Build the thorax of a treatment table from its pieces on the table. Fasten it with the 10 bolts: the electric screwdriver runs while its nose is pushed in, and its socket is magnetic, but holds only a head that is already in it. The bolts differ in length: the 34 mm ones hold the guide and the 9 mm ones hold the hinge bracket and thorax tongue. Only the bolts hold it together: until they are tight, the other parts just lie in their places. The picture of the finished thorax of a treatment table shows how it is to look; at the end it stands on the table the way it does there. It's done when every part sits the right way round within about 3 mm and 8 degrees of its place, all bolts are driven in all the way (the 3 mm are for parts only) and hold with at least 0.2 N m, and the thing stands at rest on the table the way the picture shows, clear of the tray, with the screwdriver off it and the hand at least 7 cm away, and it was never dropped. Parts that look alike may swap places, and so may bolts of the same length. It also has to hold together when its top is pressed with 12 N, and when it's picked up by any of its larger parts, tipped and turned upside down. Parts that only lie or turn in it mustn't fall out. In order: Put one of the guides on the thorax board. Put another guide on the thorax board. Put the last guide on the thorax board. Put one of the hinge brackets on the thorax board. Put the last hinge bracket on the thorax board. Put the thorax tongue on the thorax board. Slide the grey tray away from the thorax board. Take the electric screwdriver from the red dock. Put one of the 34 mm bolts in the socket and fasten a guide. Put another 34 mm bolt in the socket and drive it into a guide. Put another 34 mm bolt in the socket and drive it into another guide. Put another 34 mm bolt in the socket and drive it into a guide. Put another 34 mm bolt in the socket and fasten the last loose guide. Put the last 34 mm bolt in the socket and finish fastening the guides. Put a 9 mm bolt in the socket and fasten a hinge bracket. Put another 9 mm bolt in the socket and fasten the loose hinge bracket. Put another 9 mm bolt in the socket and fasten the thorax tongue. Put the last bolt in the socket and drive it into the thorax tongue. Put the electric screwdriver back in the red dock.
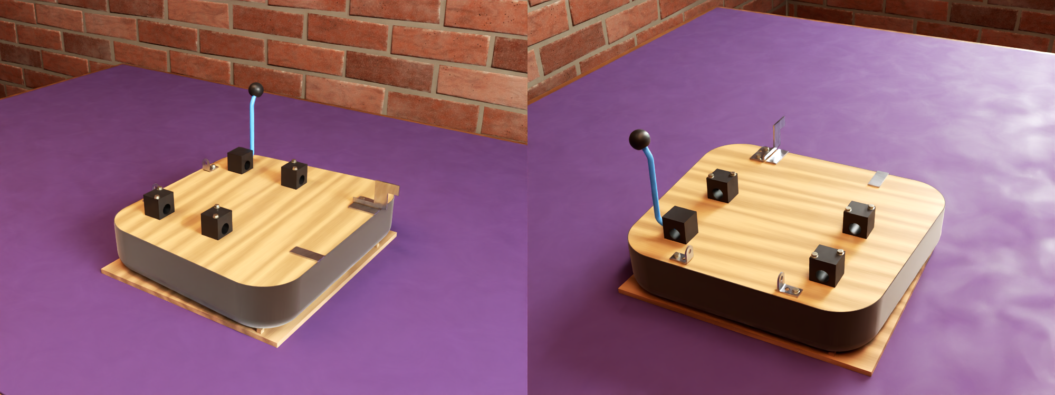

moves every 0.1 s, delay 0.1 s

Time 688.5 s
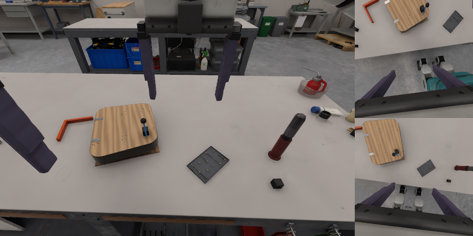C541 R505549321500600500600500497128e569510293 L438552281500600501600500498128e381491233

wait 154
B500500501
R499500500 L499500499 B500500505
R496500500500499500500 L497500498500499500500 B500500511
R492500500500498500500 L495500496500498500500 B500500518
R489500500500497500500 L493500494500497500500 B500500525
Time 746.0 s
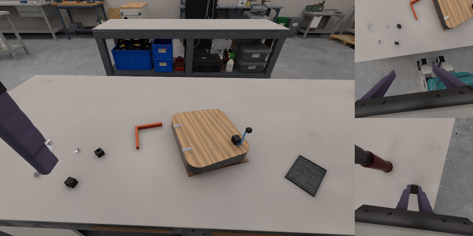C541 R677624305517599501509499400023e637541237 L438553281500600501600500498128e381491233

R489454511498488501500
R489452512497487501500
R488450512497486501500
R487452510498486501500
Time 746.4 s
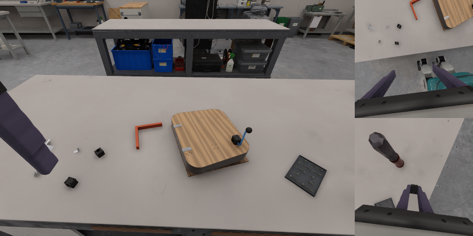C541 R672602310516599501528497404023e636538240 L438553281500600501600500498128e381491233

R485455509498486501500e497486510
R483461512497483501500
R481468517497480501500
R477479521496475501500
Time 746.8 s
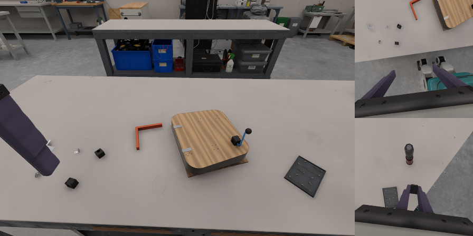C541 R665585315514599501551494414023e634534246 L438554281500600501600500498128e380492233

R471488523496470502500
R468495523496467502500e491492519
R468498522497466502500
R467499521497465502500
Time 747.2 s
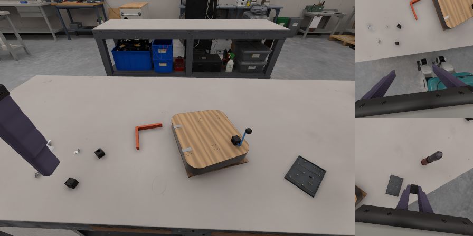C541 R652579325511599501585491447023e631530254 L438553281500600501600500498128e381492233

R466500519496465502500
R464501518496465503500
R463501517497465503500
R463501516498465502500e490496515
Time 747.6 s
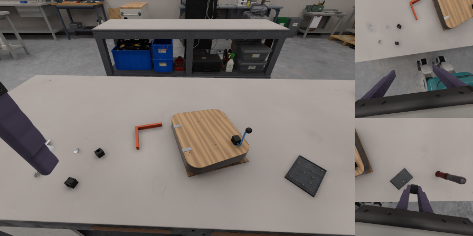C541 R637579334507600500600493499023e626529262 L438553281500600501600500498128e381492233

R463501516498465502500
R464501515497465503500
R465502514497465503500
R465501512498465502500
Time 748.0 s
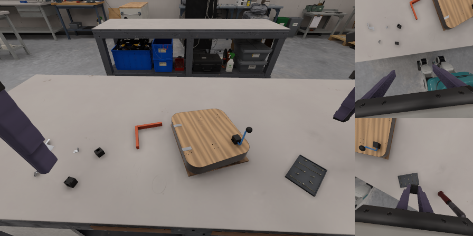C541 R621579341503600498586498552023e620527270 L438552281500600501600500498128e381491233

R464500511498465502500
R464499510498464503500e486495515
R464498508498464503500
R465498507498465502500
